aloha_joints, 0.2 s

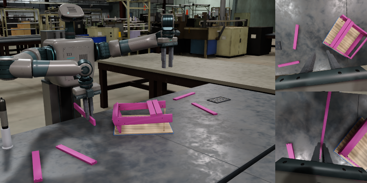R joints 92 44 -93 108 -82 85 -108, 558 -200 105, -9 11 -99, 15 98 9, 9. L joints 106 51 -81 97 103 -109 50, 588 338 307, 0 0 -100, 2 -100 0, 48. Torso joints 611. Base. Camera 1748 -940 582, -72 65 -24, 67 74 -1
[1.841, 0.898, -1.414, 1.699, 1.790, -1.904, 0.866, 0.38, 1.606, 0.774, -1.628, 1.886, -1.429, 1.477, -1.888, 0.07, 0.611, 0.000, 0.000, 0.000]

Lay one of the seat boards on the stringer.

[1.901, 0.870, -1.489, 1.725, 1.838, -1.846, 0.942, 0.38, 1.615, 0.780, -1.598, 1.833, -1.304, 1.485, -1.743, 0.00, 0.610, 0.000, 0.000, 0.000]
